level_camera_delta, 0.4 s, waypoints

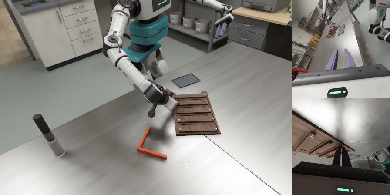R 94 669 744, 41 72 56, -68 -17 72, 6. L 470 579 1331, -42 41 -81, -53 61 59, 27. Base. Camera 703, -5 64 77, 100 8 0

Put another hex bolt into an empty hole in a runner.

R498505499500500500494 L500500500500500500500
